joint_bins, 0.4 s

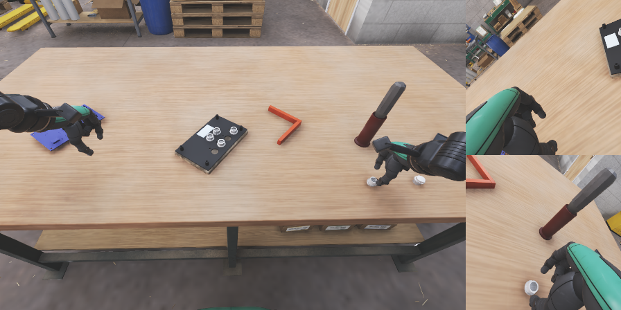R joints 50 87 -66 117 39 -51 71, 464 -398 49, 0 1 -100, 94 -34 0, 24, tips 15 20 124, 15 74 125, 6 44 74, -10 40 66, -21 39 59. L joints 59 77 -60 109 61 -52 32, 529 340 114, 0 -1 -100, -100 9 0, 24, tips 15 -20 125, 15 -74 125, 6 -43 74, -10 -40 66, -21 -39 60. Torso joints 230. Base. Head -1 42. Camera 143 -2 517, 64 -2 -77, -2 -100 0

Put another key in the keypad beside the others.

125 124 126 124 122 131 131 64 128 128 128 128 128 128 128 128 128 128 128 128 128 128 128 128 128 128 128 128 128 128 63 128 128 128 128 128 128 128 128 128 128 128 128 128 128 128 128 128 128 128 128 128
